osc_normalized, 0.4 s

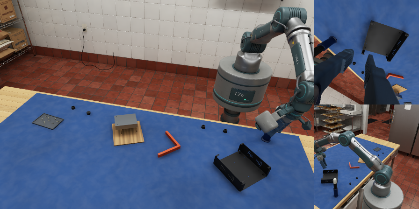R 662 51 237, -20 -18 -96, 67 -74 0, 32. Base. Camera 1466 -284 884, -79 -16 -59, -23 97 3

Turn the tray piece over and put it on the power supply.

[-0.001, -0.002, -0.391, 0.000, 0.000, 0.000, 0.30, 0.000, 0.000, 0.000]
